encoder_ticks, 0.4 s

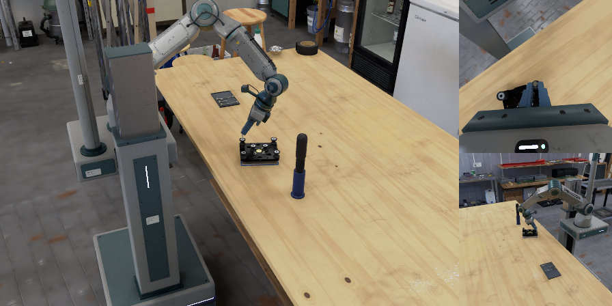R joints 85 52 -42 96 32 77 162, -98 -403 94, 26 43 -87, 85 -53 -1, 11. Torso joints 496. Base. Camera -1564 210 1006, 79 -30 -54, -36 -93 -1
3014,2642,1575,3145,2410,2927,3894,11,496,0,0,2048

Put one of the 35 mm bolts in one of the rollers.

3016,2648,1577,3146,2414,2921,3892,0,496,0,0,2048
